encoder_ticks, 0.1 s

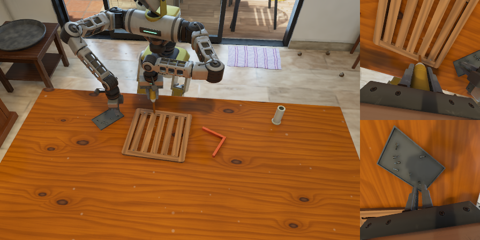R joints 105 19 -129 99 -79 55 141, 426 -84 40, 0 0 -100, -94 -35 0, 10. L joints 89 37 -87 120 -90 93 -77, 356 99 150, 1 0 -100, 34 -94 1, 31. Torso joints 357. Base. Camera 1267 555 1171, -61 -21 -77, -32 95 0
3240,2262,579,3169,1151,2671,3649,10,3059,2467,1059,3415,1024,3102,1173,31,357,0,0,2048

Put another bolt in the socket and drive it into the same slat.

3240,2262,579,3169,1151,2671,3649,10,3060,2463,1060,3418,1026,3104,1180,21,357,0,0,2048
